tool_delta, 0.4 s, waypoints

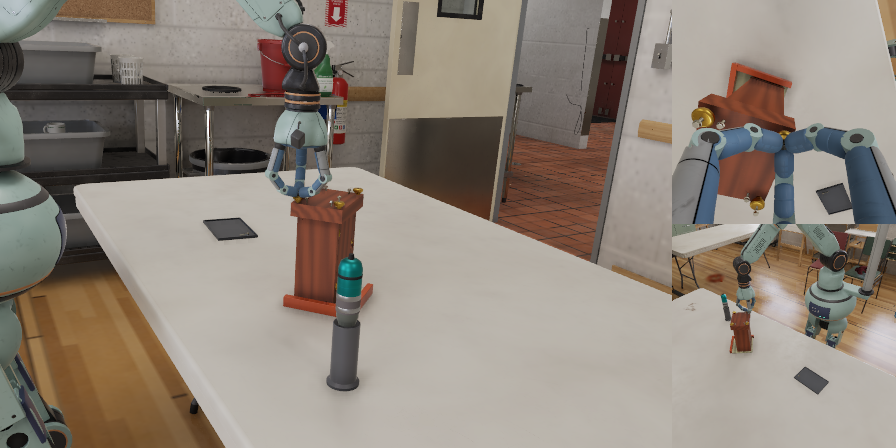R -49 288 1090, 0 100 0, -86 0 51, 4, tips 0 -10 132, 9 5 132, -8 5 132. Base. Camera 494, 2 29 96, 100 -6 0

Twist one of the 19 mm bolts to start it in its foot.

R500500500500500589496t500502500i498499499m501498499 B500500500
